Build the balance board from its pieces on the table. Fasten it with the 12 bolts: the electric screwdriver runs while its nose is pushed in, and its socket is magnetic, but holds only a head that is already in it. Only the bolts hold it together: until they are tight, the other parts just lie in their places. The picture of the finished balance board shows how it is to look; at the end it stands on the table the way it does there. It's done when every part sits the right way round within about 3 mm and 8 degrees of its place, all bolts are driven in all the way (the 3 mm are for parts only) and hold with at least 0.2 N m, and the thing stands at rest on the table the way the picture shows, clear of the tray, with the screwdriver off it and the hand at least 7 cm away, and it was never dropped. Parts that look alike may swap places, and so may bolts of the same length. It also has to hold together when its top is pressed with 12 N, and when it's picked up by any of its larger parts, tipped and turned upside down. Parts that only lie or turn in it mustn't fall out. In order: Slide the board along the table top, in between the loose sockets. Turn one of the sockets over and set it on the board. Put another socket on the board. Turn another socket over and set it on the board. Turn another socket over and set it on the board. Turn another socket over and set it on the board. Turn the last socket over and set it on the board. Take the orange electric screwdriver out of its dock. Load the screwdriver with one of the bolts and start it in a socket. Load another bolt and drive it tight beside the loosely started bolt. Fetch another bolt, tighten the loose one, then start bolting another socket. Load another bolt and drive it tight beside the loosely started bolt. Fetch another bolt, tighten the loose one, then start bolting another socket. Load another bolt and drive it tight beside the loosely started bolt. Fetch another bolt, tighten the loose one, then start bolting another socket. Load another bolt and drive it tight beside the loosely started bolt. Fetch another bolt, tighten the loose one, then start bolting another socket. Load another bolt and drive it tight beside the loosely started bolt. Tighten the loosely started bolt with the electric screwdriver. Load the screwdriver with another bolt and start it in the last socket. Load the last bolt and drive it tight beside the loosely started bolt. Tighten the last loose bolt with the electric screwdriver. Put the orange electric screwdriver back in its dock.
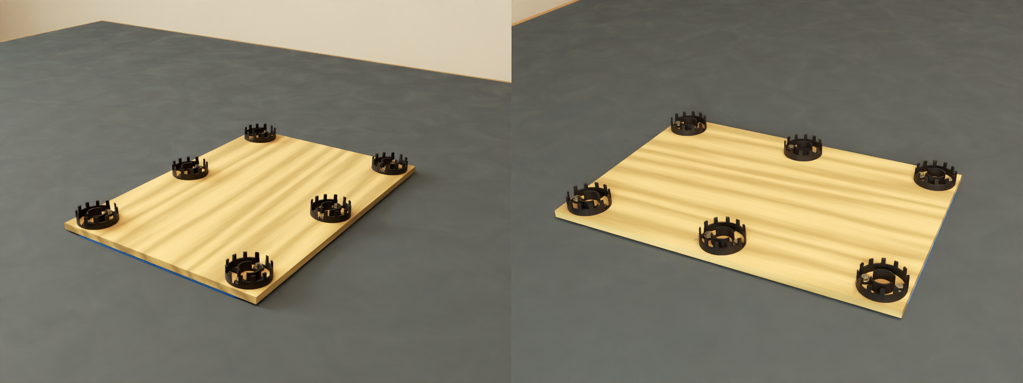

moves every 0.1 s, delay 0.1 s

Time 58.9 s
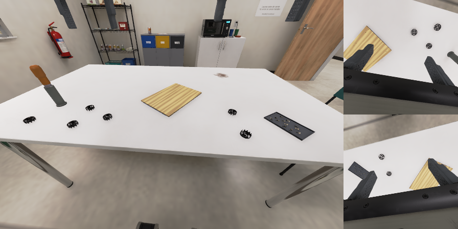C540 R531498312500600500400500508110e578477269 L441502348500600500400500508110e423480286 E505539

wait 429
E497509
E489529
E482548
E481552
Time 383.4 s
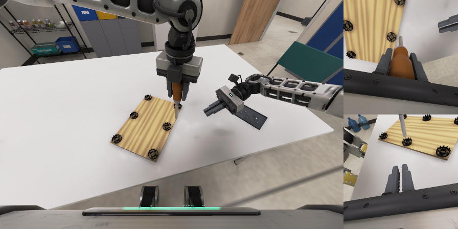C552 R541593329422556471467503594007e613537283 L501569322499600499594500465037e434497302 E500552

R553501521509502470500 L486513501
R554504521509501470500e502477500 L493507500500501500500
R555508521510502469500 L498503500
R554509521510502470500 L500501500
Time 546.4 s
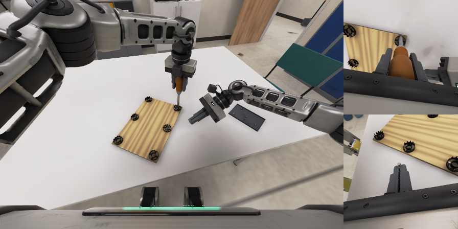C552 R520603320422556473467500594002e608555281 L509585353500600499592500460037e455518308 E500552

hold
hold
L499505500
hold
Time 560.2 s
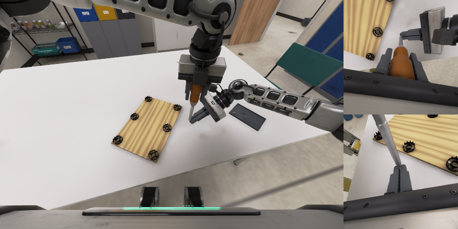C552 R521601318422556471465500594002e609553281 L520567318500600499599500485037e452497299 E500552

L500500499500496500500
L500500500500494500500
L500500501500493500500
R500499500 L499500501500493500500
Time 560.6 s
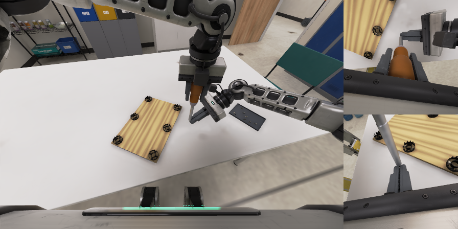C552 R521601318422556471465500594002e609553281 L520568318500600499600500492037e452496299 E500552

L499499500500493500500
L500499499500494500500
L501500499500494501500
L501500500500493501500
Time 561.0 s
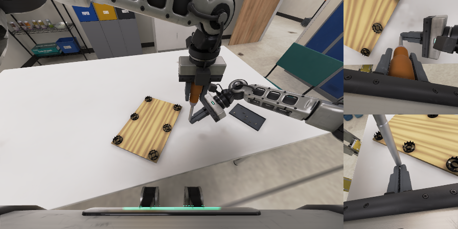C552 R521601318422556471465500594002e609553281 L520568318500600499600500502037e452496299 E500552

L500500500500493500500
L499500500500493500500
L499500500
L500500500500501500500
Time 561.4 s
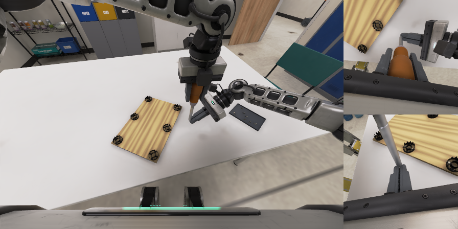C552 R521601318422556471465500594002e609553281 L520568318500600499599500513037e453495298 E500552

L500500500500504500500
hold
hold
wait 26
R500500500500500500514
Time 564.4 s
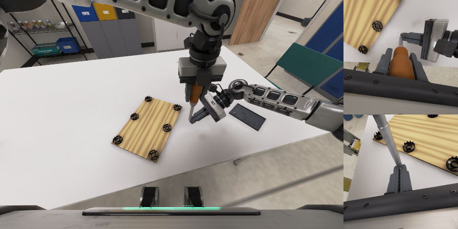C552 R521601318422556471465500594002e609553281 L520568318500600499600500509037e453496298 E500552

R500500500500500500507
hold
hold
L500498499
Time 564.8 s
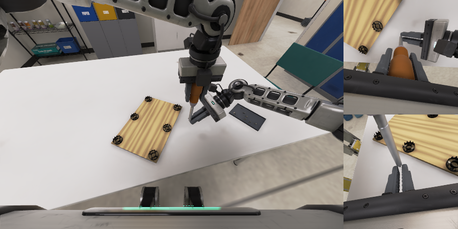C552 R521601318422556471465500594007e609553281 L520568318500600499600500509037e453496298 E500552

R501499500 L499496499
R504497501499500499500 L497493498500501500500
R509495503496503497500 L493492494500503500500
R513494504491508493500 L486492489500505500500
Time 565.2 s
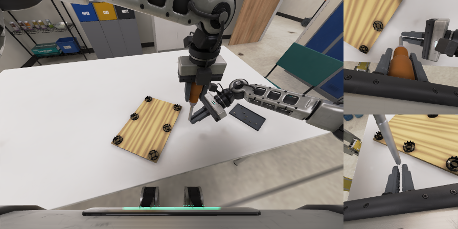C552 R522600319423556471466502594007e610552281 L519567317500600499600500508037e451494298 E500552

R518493505484514488500 L478492483500508500500
R523492507478521483500 L472495477500511500500
R528492509473528479500 L468501474500512500500
R531493510469533476500 L466506473500513500500
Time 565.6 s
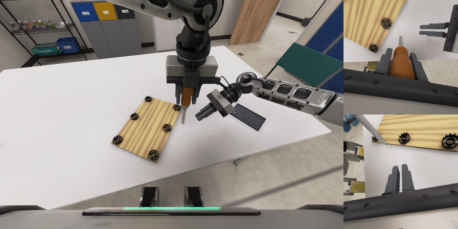C552 R529598321427563473488527596007e612547280 L510564310500600499600500497037e442491296 E500552

R531494510469537475500 L465511472500514501500
R531496510471539475500 L466514473500513501500
R531498511473541476500 L469517475499512500500
R531500512474543477500e502481500 L473518478499511500500e478504495
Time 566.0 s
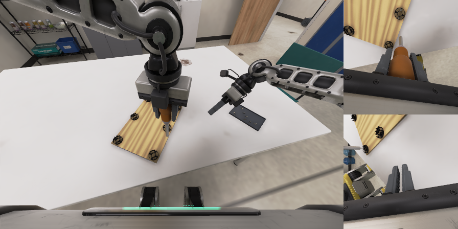C552 R543595326440577478551557564007e616538279 L495569298500600500597500477037e427491293 E500552

R532501512477545478500 L479516484500509500500
R532501511479546478500 L486512489500506500500
R531502511481547479500 L492508494499503501500
R531503512484549480500 L497503498
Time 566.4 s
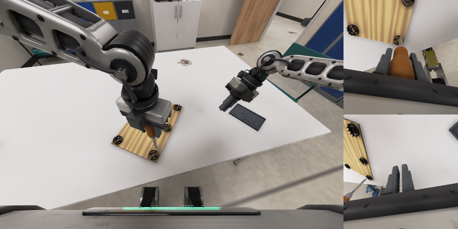C552 R559595332459590485591539484007e617530279 L485577290500600499593500463037e419494292 E500552

R532504511486550481500
R532504510488551482500 L500500499
R532506510490552483500e500490500
R532508510493552484500 Le500500500
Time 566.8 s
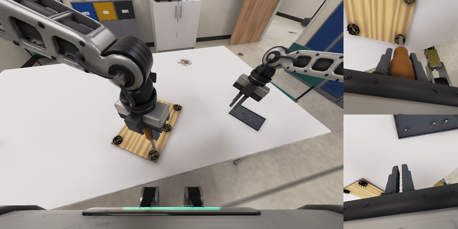C552 R571597336474596490565510424007e617527279 L485578289499600499593500463037e419494292 E500552

R531510510496551485500e499495501 L500500500
R528513509498548486500
R523513508500541489500
R518517505501532492500
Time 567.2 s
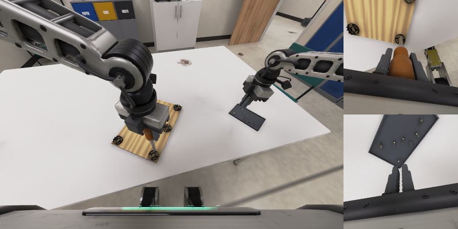C552 R584602341492600497492496400007e615526279 L484579291499600499592500461037e419495295 E500552

R512518504501521495500 L500499500
R506516502501511497500
R502511501
R501507499
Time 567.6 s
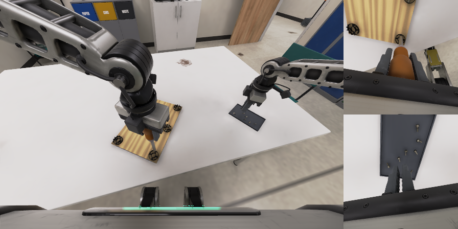C552 R590610343500600500458500409007e614528280 L484579291499600499592500461037e419495295 E500552

hold
hold
hold
hold
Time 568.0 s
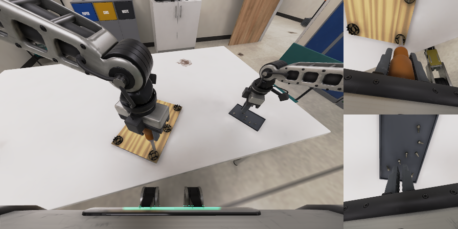C552 R590611343500600500458500409007e614529281 L484579291499600499592500461037e419495295 E500552

hold
hold
hold
hold
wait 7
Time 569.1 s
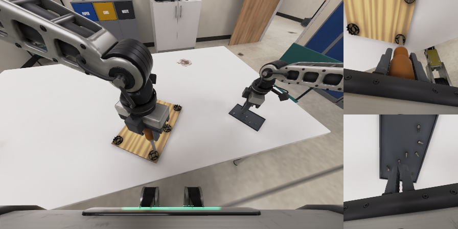C552 R590611343500600500458500409007e614529281 L484579291499600499592500461037e419495295 E500552

hold
hold
hold
hold
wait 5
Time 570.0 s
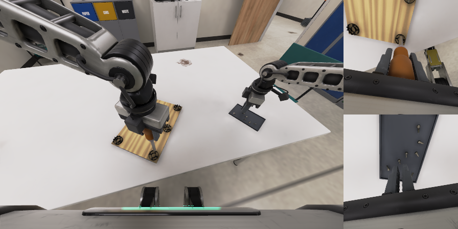C552 R590611343500600500458500409007e614529281 L484579291499600499592500461037e419495295 E500552

hold
R500502501 L500501500
R500505501 L500503500
R500508500 L500504499
R500509499500499500500 L500504499
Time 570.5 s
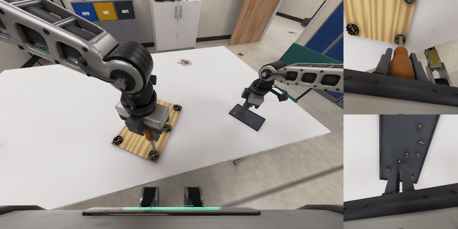C552 R590613343500600500458500409007e614530281 L484580291499600499592500461037e419495296 E500552

R500508499 L500504500
R500506500 L500504500
R500504500 L500503500
R500502501
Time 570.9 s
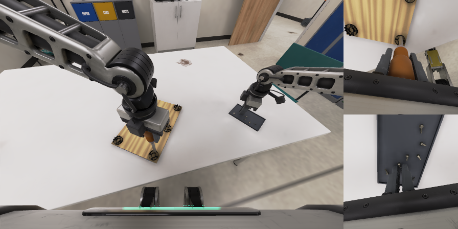C552 R590616343500600500459500409007e613531282 L484582291499600499592500461037e419496297 E500552

L500500500
L500500500
hold
hold
hold
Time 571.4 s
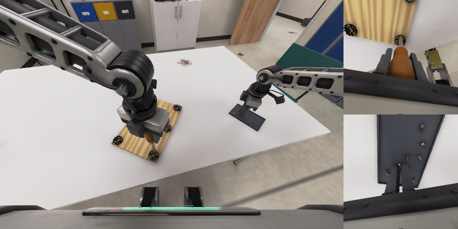C552 R590616343500600500459500409007e613531282 L484583291499600499592500461037e419497297 E500552

L501500500
hold
L500500499
hold
L500501500
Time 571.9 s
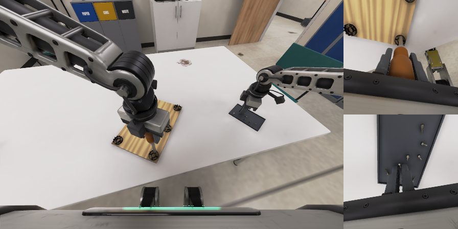C552 R590616343500600500459500409007e613531282 L484583291499600499592500461037e420497297 E500552

hold
hold
hold
hold
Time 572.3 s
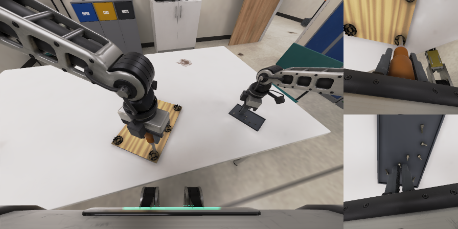C552 R590616343500600500459500409007e613531282 L484583291499600499592500461037e420497297 E500552

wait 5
R500501500500500500503
R500501500500500500503
R500501499500500500496
hold
L501500500
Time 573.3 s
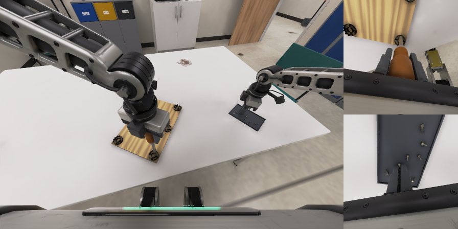C552 R590616343500600500459500409003e613531282 L484583291499600499592500461037e420497297 E500552

hold
L500500499
hold
hold
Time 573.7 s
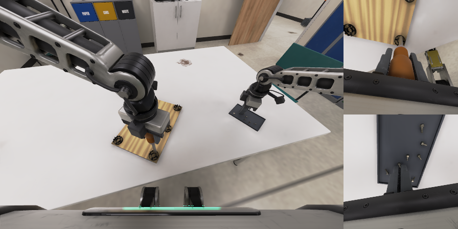C552 R590616343500600500459500409003e613531282 L484584291499600499592500461037e420497297 E500552

L500500500
R500501500499500500495
hold
R500501500500500500500 L501500501
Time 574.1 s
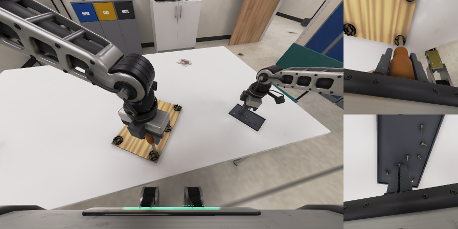C552 R590616343500600499459499409002e613531282 L484584291499600499592500461037e420497297 E500552

L500500501
L498500500
L498500499
L500499499
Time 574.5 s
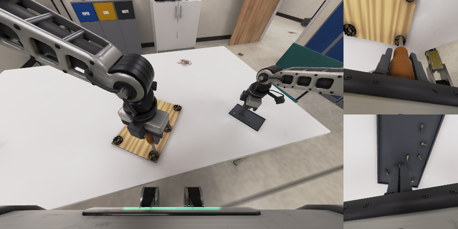C552 R590616343500600500459500409002e613531282 L484584291500600499592500461037e419497297 E500552

L501500499
L502500500
L501500500
L500500500
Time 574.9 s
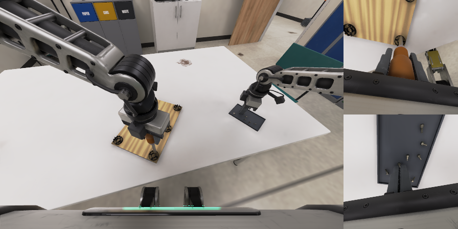C552 R590616343500600500459500409002e613531282 L484584291499600499592501461037e420497297 E500552

hold
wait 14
R500499500 L500501500
R500496500 L500502500
R498492500500498501500 L500504500
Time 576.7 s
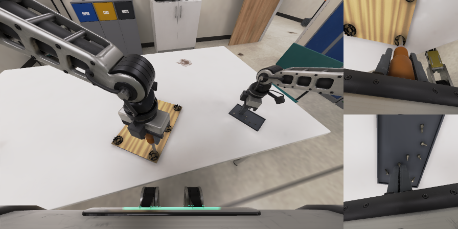C552 R590616343500600499459500409002e613531282 L484584291499600499592500461037e420497297 E500552

R495488499500493502500 L500505500
R491485497499486505500 L500505500
R485483495498477508500
R480484494499468511500e502496497
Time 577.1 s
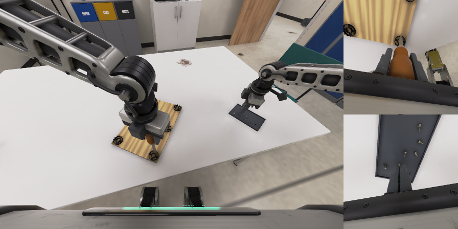C552 R588611342496600499469498405002e614529281 L484585291499600499592500461037e420498298 E500552

R475487492500461515500 L500504499
R472489490502456518500
R471489490505455519500
R470489490508456520500 L499502500
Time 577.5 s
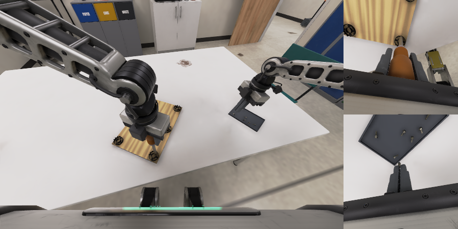C552 R578606339478597492527498404002e615531279 L484586291499600499592501461037e421498298 E500552

R470491491511456521500 L499500500
R470493491514457522500 L500499500
R469494491516459523500 L500500501
R469495490518461523500 L500488501
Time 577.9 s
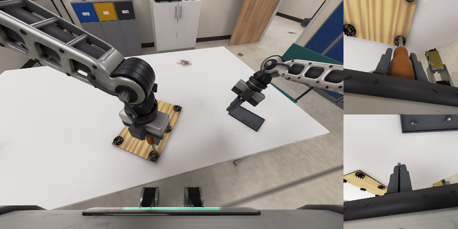C552 R564602335456589485577528443002e615534279 L484585291499600499592500461037e420498298 E500552

R469497489520462524500 L500463501
R470497489522463525500 L500453500
R471497489524466526500e498514500 L500471499
R471498489527468527500 L501490500
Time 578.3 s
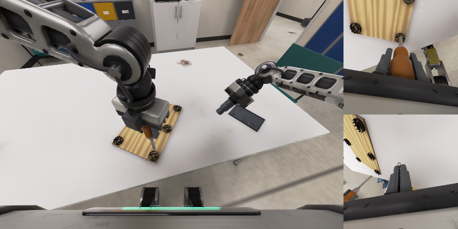C552 R549600329435572477572568512002e614542279 L484571291500600499592500461037e416493293 E500552

R471499490529470527500
R471501491530472528500
R471504491531474529500
R471505491533477529500
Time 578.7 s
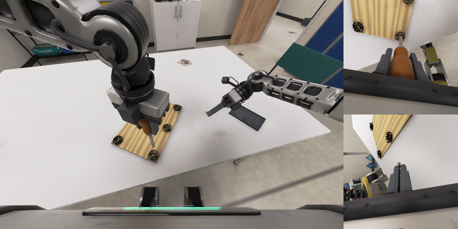C552 R536598324420553470521570568002e612551279 L485568289499600499593500463037e417491289 E500552

R472506492535480529500
R473506492534483528500
R477506493530487525500
R482504494524491520500
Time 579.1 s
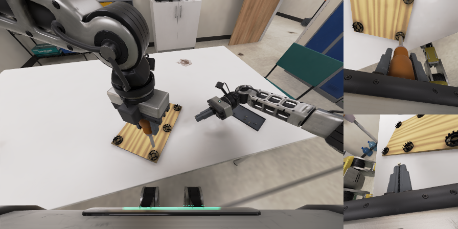C552 R524601320411531467475527593002e606563278 L485569289499600499593500463037e417491289 E500552

R488503496517495514500
R493502497510497508500
hold
R499500500501500501500
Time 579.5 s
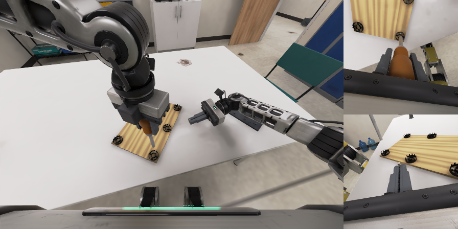C552 R520602318409522466465501594002e604567277 L485569289499600499593500463037e417491289 E500552

hold
R500500500
hold
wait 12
L500499501501501500500
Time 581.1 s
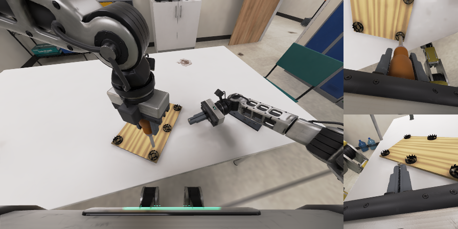C552 R519602318408521466465500594002e603567277 L485569289499600499593500463037e417491289 E500552

L504497503501502500500e504497499
Re501497502 L509495507500504500500
L516493512500507500500
L521492517500510499500
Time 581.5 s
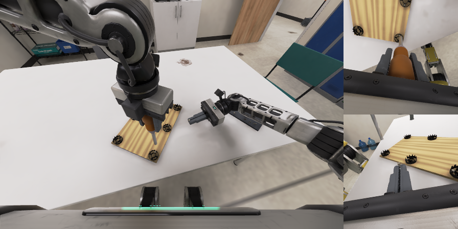C552 R519601318408521466465500594002e604566278 L489567292499600499590500457037e421490290 E500552

L528491523500513499500
L533491527500515500500
L536492529500515500500
L536493529500515499500
